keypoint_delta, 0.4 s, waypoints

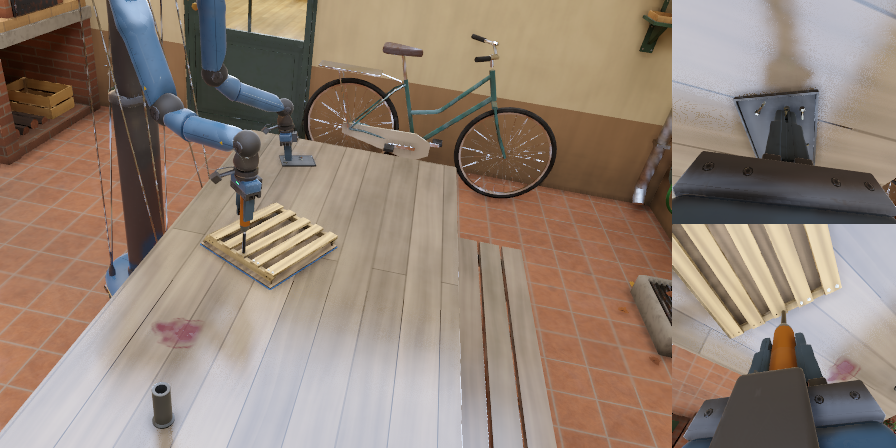R -168 865 1366, 0 100 0, 59 0 -80, 30. L -83 1049 2141, 15 99 -1, 6 0 100, 2. Base. Camera 1065, 6 54 84, 99 -12 0

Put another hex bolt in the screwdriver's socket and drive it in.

R500504500518500477483501524 L502500499497501497497501506 B500501500
